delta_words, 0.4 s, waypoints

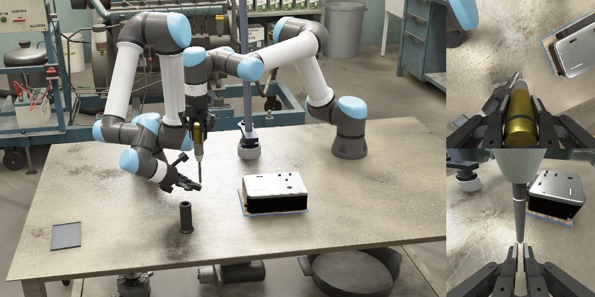R -126 969 1754, 73 57 38, 47 0 -88, 8. L -105 775 1767, 0 100 -1, 92 -1 -38, 37. Camera 1045, -1 43 90, 100 3 0

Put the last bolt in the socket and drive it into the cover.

R left 59 up 71 near 33 open 1 L right 122 up 44 near 42 close 10
